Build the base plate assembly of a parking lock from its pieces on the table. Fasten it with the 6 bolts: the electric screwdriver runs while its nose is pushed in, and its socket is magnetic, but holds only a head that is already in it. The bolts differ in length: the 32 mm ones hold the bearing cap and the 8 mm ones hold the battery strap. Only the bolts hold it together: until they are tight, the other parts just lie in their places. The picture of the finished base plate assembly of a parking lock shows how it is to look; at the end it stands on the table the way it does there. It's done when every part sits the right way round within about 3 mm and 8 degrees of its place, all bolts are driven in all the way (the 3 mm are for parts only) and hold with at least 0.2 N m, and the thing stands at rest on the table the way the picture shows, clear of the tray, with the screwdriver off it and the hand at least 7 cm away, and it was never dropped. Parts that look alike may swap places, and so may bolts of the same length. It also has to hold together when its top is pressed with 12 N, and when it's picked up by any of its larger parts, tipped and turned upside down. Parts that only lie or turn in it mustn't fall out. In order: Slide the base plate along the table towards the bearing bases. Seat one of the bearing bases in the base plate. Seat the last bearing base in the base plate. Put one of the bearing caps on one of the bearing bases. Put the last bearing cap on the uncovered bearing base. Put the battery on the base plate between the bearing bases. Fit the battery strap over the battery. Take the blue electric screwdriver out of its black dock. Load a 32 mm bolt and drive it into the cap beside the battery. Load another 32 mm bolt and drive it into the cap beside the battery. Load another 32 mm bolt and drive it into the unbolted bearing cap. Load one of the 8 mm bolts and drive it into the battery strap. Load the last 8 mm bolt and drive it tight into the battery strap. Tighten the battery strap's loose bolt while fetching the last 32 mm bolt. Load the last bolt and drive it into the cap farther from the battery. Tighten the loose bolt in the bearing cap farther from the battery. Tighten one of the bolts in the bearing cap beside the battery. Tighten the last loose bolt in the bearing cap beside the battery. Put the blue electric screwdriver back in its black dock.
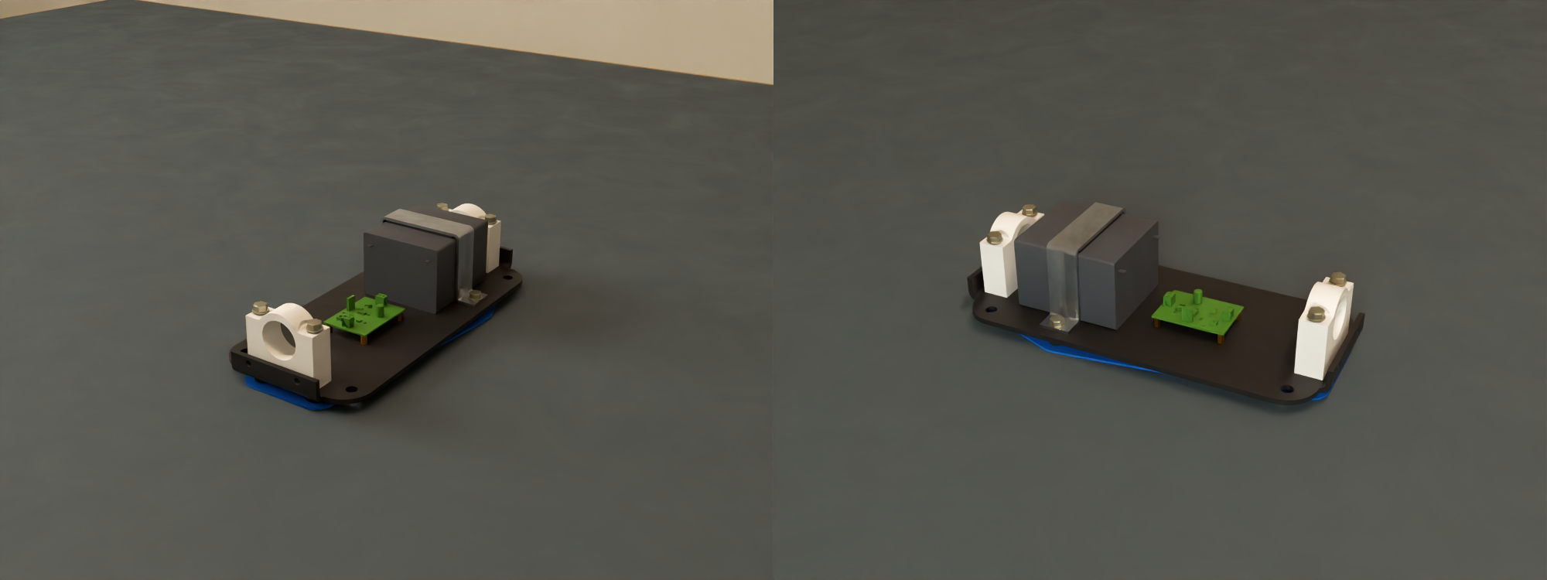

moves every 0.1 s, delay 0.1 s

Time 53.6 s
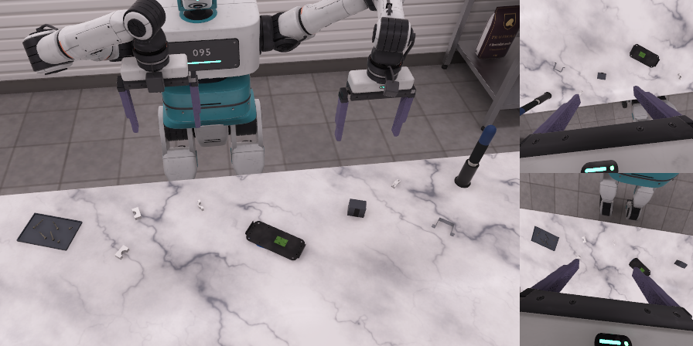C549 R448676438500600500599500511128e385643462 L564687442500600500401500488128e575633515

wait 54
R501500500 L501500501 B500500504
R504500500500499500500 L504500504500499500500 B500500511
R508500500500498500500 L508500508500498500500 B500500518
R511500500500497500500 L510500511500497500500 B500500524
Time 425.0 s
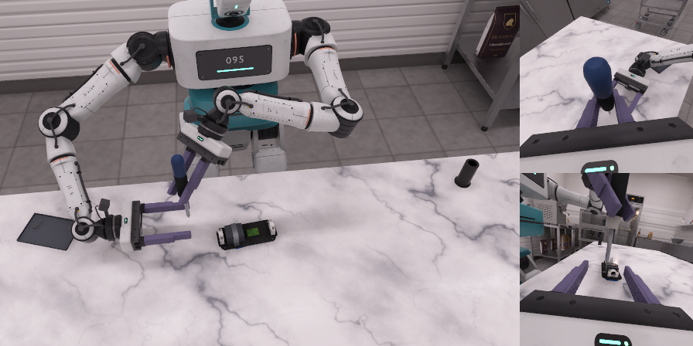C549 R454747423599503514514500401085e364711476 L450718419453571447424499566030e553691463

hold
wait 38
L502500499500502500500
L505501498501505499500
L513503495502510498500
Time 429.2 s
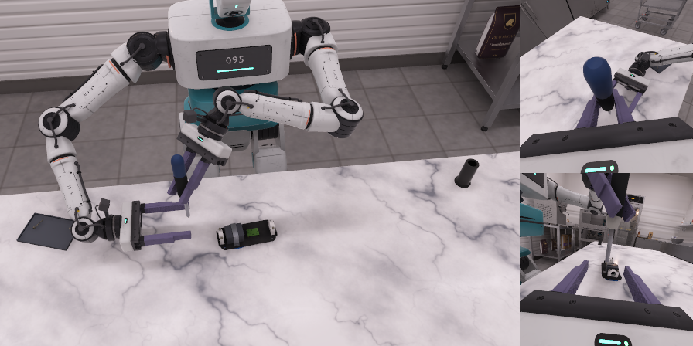C549 R454747423599503514514500401085e364711476 L450719419452571448426500567030e555691463

L521505492503517497500
L530507489503523498500
L536508489503528500500
L540509491501530502500
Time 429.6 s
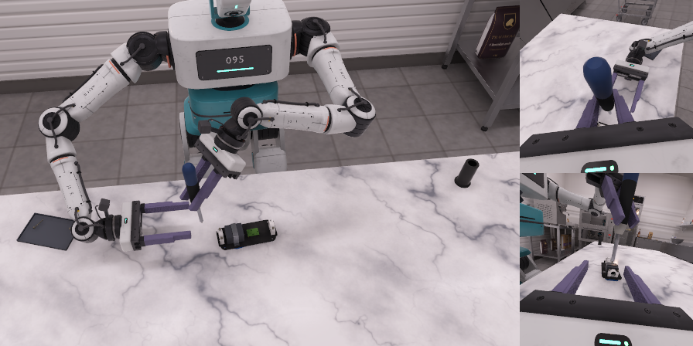C549 R454747423599503514514500401085e364710476 L459721415444574463444499583030e563693466

L540509493500529503500
L534510496499524504500
L526513498498518504500
L517517499498511502500
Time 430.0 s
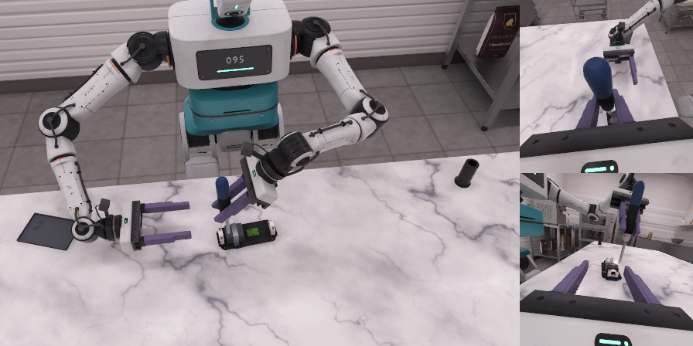C549 R454747423599503514514500401085e364710476 L476726412431572491482496598030e572699471

L508518500e501506503
L502515500500501500500
L500509500
L499505500
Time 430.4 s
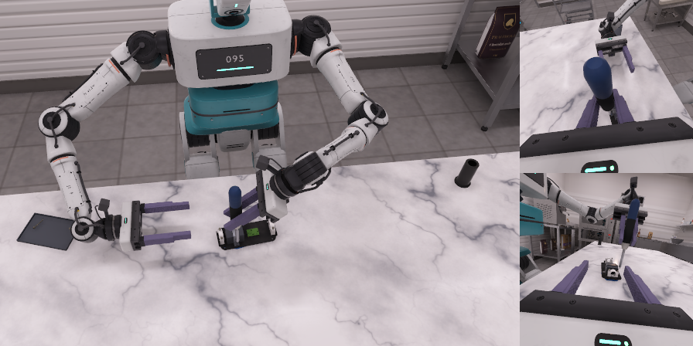C549 R454747423599503514514500401085e364710475 L480734412428570497492497600030e573703473

hold
hold
hold
hold
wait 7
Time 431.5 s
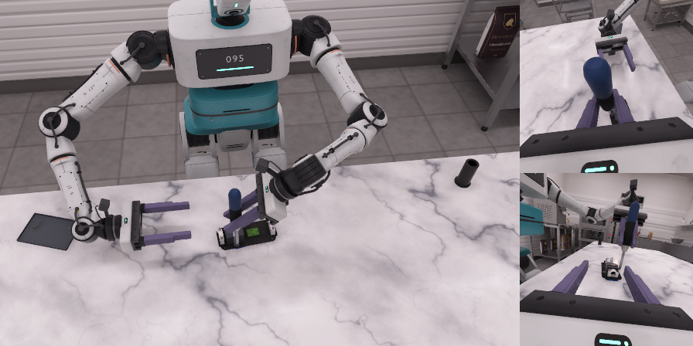C549 R454747423599503514514500401085e364710475 L480735412429570497492497600030e573703473

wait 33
L500500501
L499501501
L499502502
L499502502
L499502502
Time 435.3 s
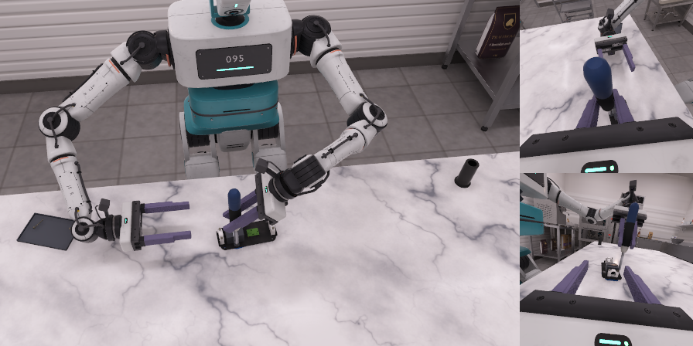C549 R454747423599503514514500401085e364710475 L480735412429570497492497600030e573704473

L499502501
hold
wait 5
L500500500
L500502500
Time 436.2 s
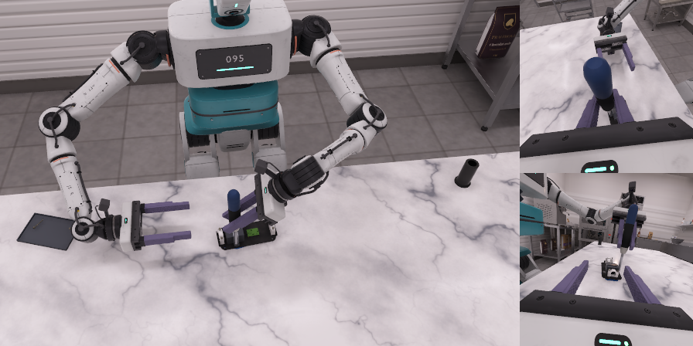C549 R454747423599503514514500401085e364710475 L479736412429570497492497600030e573704473

L500503500
L501502501
L501504501
L501505500
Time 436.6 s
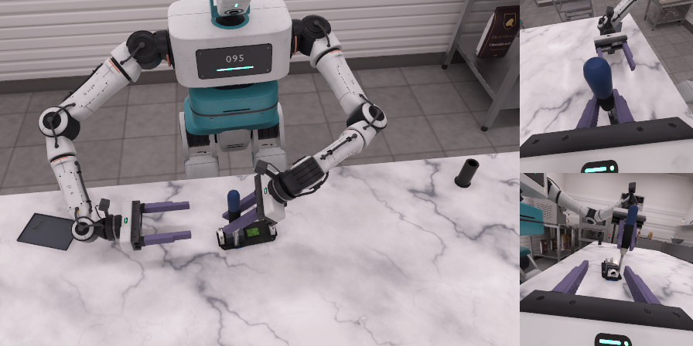C549 R454747423599503514514500401085e364710475 L479737412428570496492497600030e573705473

L501505500
hold
hold
hold
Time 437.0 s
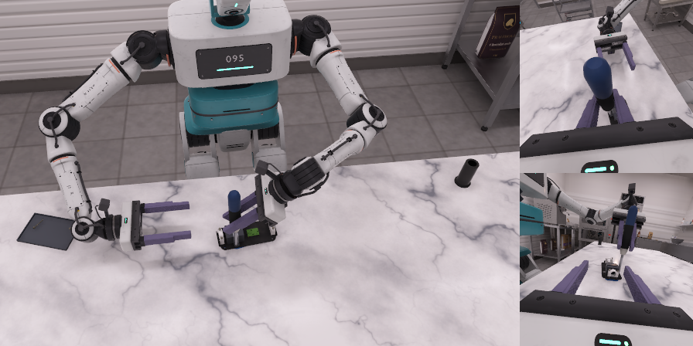C549 R454747423599503514514500401085e364710475 L480737412428570496492497600030e573705473

hold
hold
hold
hold
